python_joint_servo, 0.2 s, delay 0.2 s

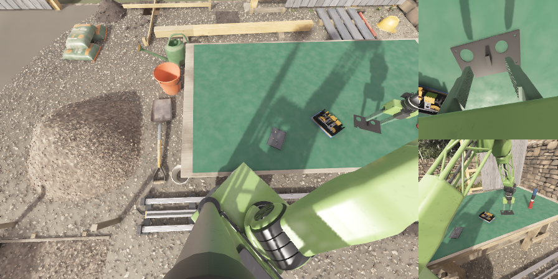R joints 8 47 98 0 35 143, 887 -124 40, 0 0 -100, 48 -88 0, 62. Torso joints 578. Base. Camera -21 235 713, 25 26 -93, 72 -69 0
arm.servo_j([0.147, 0.821, 1.718, 0.000, 0.602, 2.499])
arm.gripper.move(0.062)
torso.move(0.578)
base.move(0.000, 0.000, 0.000)

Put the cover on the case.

arm.servo_j([0.147, 0.853, 1.715, -0.004, 0.584, 2.511])
arm.gripper.move(0.020)
